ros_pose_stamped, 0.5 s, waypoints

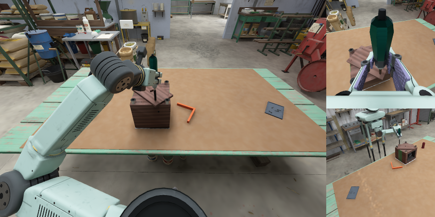R 695 39 331, 82 -30 -49, -34 -94 1, 28. Base. Head 0 43. Camera 239 0 581, 73 0 -68, 0 -100 0
pose: {position: {x: 0.6947, y: 0.0389, z: 0.3311}, orientation: {x: 0.850, y: -0.148, z: 0.498, w: 0.093}}
gripper: {position: 0.0285}
base: {forward: 0.0000, left: 0.0000, turn_left: 0.000}
head: {pan: 0.005, tilt: 0.751}

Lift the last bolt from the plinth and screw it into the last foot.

pose: {position: {x: 0.6947, y: 0.0389, z: 0.3281}, orientation: {x: 0.850, y: -0.148, z: 0.497, w: 0.093}}
gripper: {position: 0.0000}
base: {forward: 0.0001, left: -0.0002, turn_left: 0.000}
